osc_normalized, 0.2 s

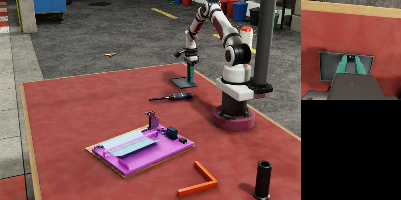R -41 -493 777, 0 0 -100, 1 100 0, 20. Camera 795 1218 1456, -31 -87 -38, -94 34 -2

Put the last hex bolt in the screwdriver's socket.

[0.003, -0.001, -0.005, 0.000, 0.000, 0.000, 0.50]
